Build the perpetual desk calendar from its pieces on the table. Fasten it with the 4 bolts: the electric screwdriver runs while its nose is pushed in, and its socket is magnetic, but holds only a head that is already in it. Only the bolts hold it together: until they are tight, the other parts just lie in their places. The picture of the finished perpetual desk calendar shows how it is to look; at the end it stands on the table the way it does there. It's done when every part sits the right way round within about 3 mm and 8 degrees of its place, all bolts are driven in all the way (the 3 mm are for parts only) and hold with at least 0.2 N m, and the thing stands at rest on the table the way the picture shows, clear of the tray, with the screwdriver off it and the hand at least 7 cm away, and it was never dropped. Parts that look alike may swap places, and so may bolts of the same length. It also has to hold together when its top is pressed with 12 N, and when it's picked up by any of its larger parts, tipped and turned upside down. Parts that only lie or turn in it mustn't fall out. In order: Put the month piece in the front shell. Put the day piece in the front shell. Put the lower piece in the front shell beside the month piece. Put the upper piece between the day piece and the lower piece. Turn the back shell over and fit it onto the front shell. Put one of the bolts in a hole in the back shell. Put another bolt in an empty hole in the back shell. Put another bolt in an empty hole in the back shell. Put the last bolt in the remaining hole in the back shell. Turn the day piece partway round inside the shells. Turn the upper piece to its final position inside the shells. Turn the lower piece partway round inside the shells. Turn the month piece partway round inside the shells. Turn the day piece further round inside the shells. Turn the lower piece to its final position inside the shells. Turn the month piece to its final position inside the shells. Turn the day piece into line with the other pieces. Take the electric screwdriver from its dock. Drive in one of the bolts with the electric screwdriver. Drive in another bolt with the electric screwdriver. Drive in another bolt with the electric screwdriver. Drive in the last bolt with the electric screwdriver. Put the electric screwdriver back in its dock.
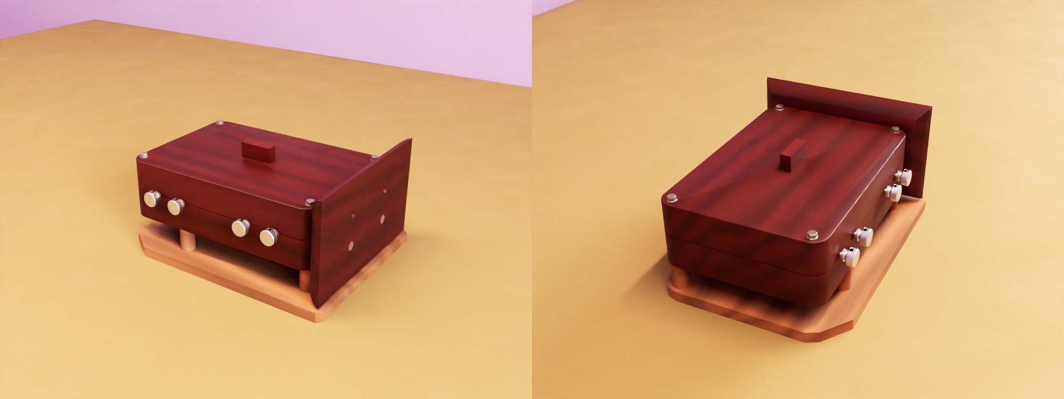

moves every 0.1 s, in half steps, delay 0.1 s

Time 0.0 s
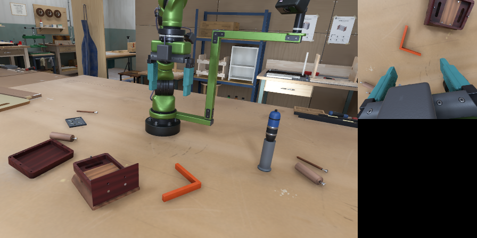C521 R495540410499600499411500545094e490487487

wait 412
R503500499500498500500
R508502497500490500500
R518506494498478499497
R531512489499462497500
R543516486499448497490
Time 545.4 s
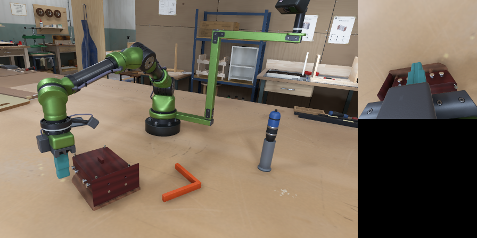C521 R426596388499600500435499576000e470522450

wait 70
R500498500
R500492500
R504482500500498500500
R514466502501492498500
R529452508501482498514
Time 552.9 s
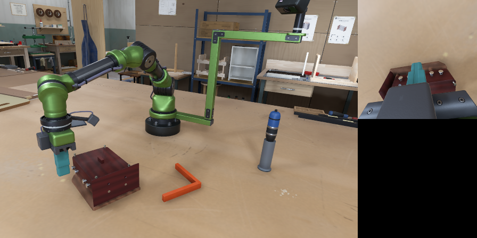C521 R427594389499600500434499575000e471521450

R550448515501470498508
R569454521502458496510
R583464524502448496500
R592470528500444496513
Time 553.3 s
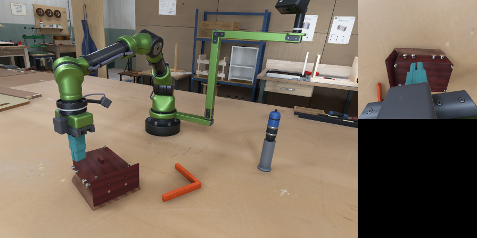C521 R439583392501600501417501556009e476511456

R597470528500442494500
R597470528500440494505
R598472531500440494500
R597474532500442494505
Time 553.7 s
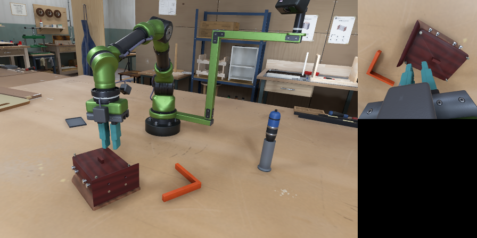C521 R460577398504600501401504514020e484500466

R596472530499442493500
R596472530499442493505
R596472530498442495500
R597472528499442493505
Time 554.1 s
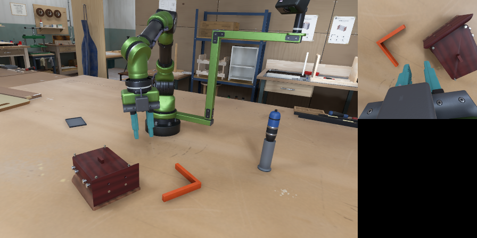C521 R481571405508600503405508470030e489493475

R596474525497442492500
R598476526497442492505
R598476531497442492500
R598474531495442491505
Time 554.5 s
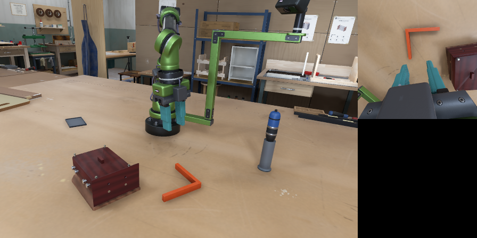C521 R502565411511599505427511432040e492489482

R599472529493442491500
R599472529494442493505e521496517
R599472529492442492500
R599472529493442491505
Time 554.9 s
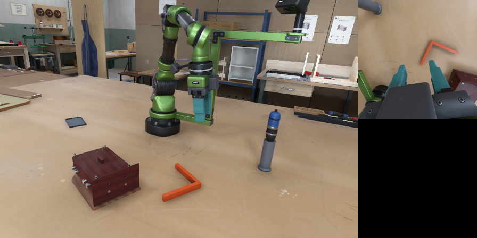C521 R524559417514599506464510407050e495487487

R599474527493442491500
R606476527493442491504
R617478532493444491500
R627482534491448492503
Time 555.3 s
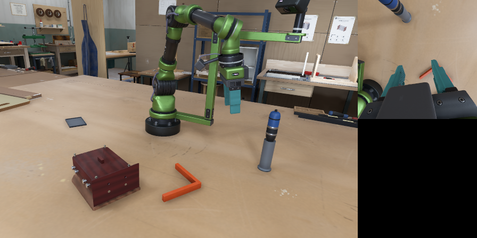C521 R546554423518598507508506401059e499488487

R630490536492458492500
R622496534494468493500e533524468
R599500529497480497500
R572502520497492497500e521522472
